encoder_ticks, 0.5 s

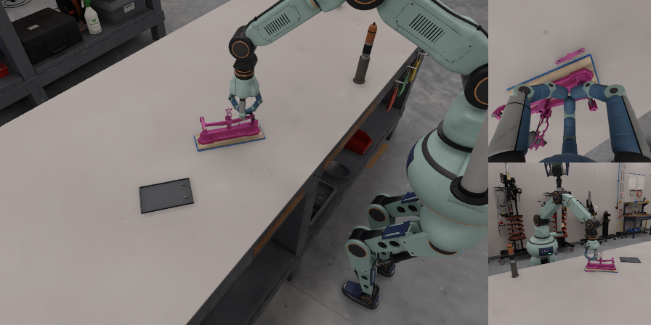R joints -19 47 75 -4 50 -158, 555 201 75, 0 0 -100, -100 2 0, 5, tips 0 -11 132, 9 5 133, -9 5 133. Torso joints 253. Base. Camera -11 951 836, 42 -55 -73, -80 -60 -1
1831,2581,2897,2007,2614,256,5,0,-11,132,9,5,133,-9,5,133,253,0,0,2048

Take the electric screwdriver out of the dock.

1831,2570,2902,2008,2620,256,11,0,-14,132,11,7,133,-12,7,132,253,0,0,2048
